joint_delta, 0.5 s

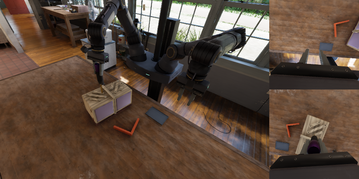R joints -28 44 -8 73 -17 62 13, 571 -32 331, 18 5 -98, 26 -96 0, 29. L joints 68 40 79 81 121 -92 -173, 452 440 343, 0 0 -100, 0 -100 0, 36. Torso joints 588. Base. Camera 899 502 725, -59 -47 -65, -65 76 5

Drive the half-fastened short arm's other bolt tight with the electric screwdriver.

R501502498505500492506490 B500500500
